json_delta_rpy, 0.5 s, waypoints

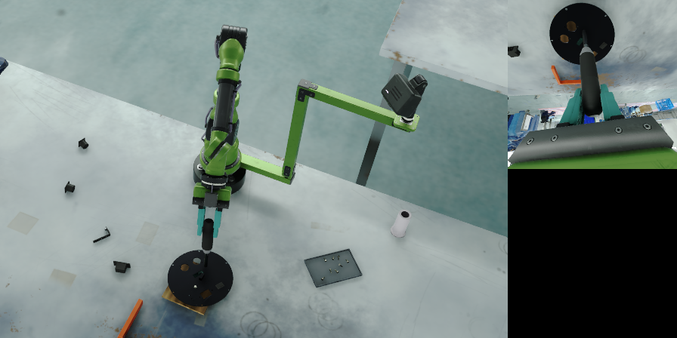R 355 115 970, 57 17 -80, -28 96 0, 31. Camera 1297 494 2383, -64 -19 -75, -37 92 9

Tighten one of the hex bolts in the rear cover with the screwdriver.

{"arm": {"position": {"x": 3.7, "y": -0.9, "z": -0.9}, "rotation": {"roll": 0.5, "pitch": 1.0, "yaw": 0.0}, "grip": 0.00}}
